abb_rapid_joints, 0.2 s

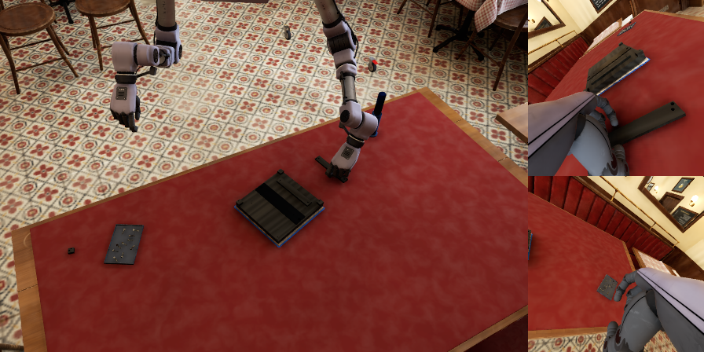R joints -1 6 127 5 -90 4, 440 -290 275, 0 0 -100, 100 0 0, 20, tips 15 22 109, 23 70 110, 5 43 74, -11 40 66, -27 37 60. L joints -9 28 80 61 -48 -58, 370 401 4, 0 0 -100, -80 59 0, 18, tips 16 -23 109, 23 -69 110, 5 -43 74, -11 -40 66, -27 -38 60. Torso joints 589. Base. Camera 1393 197 1205, -64 -5 -77, -7 100 0
T_ROB_R: MoveAbsJ [-0.7,6.4,127.2,5.2,-89.5,3.8], vmax, fine, tool0;
T_ROB_R: g_MoveTo 19.5;
T_ROB_R: Set_thumb [15.2,22.4,108.7];
T_ROB_R: Set_index [23.0,70.4,110.1];
T_ROB_R: Set_middle [5.0,43.4,74.1];
T_ROB_R: Set_ring [-11.3,40.3,66.1];
T_ROB_R: Set_little [-27.0,37.3,59.6];
T_ROB_L: MoveAbsJ [-8.7,28.2,80.5,61.0,-48.2,-57.6], vmax, fine, tool0;
T_ROB_L: g_MoveTo 18.3;
T_ROB_L: Set_thumb [15.6,-23.1,108.7];
T_ROB_L: Set_index [22.9,-69.3,109.6];
T_ROB_L: Set_middle [5.0,-43.4,74.0];
T_ROB_L: Set_ring [-11.3,-40.3,66.4];
T_ROB_L: Set_little [-27.1,-37.8,59.6];
Set_torso [588.9];
Set_base [0.0,0.0,0.0];

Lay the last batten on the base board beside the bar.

T_ROB_R: MoveAbsJ [-0.7,6.4,127.2,5.3,-89.5,3.8], vmax, fine, tool0;
T_ROB_R: g_MoveTo 19.4;
T_ROB_R: Set_thumb [15.1,22.4,108.7];
T_ROB_R: Set_index [22.6,70.7,110.3];
T_ROB_R: Set_middle [5.0,43.2,73.8];
T_ROB_R: Set_ring [-11.6,39.8,65.4];
T_ROB_R: Set_little [-27.2,37.2,58.9];
T_ROB_L: MoveAbsJ [-8.2,27.8,79.4,61.1,-48.1,-58.5], vmax, fine, tool0;
T_ROB_L: g_MoveTo 14.4;
T_ROB_L: Set_thumb [15.6,-27.1,108.7];
T_ROB_L: Set_index [22.9,-66.3,109.6];
T_ROB_L: Set_middle [5.0,-43.6,73.4];
T_ROB_L: Set_ring [-11.3,-39.9,66.1];
T_ROB_L: Set_little [-27.1,-37.8,60.0];
Set_base [0.0,-0.1,0.0];
